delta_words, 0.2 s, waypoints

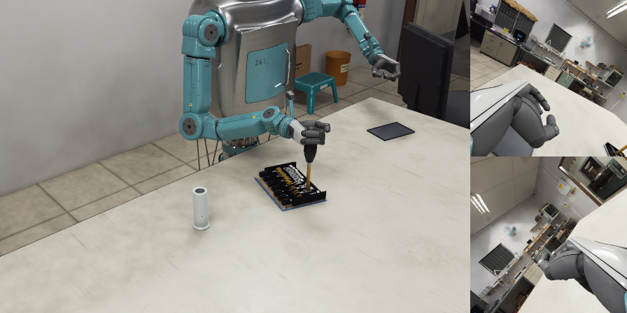R 269 610 1237, 95 -6 -31, -31 -2 -95, 0, tips 36 63 103, 20 34 72, 6 33 71. L 526 623 1717, -46 30 -83, -88 -2 48, 3, tips 17 -34 107, 18 -60 108, 7 -43 74. Base. Camera 823, 0 48 88, 100 0 0

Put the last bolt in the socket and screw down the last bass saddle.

R right 0 tipaway 0t498503499i503510484m499510486 L right 0 tipaway 0 open 1t500500500i499500500m500500500
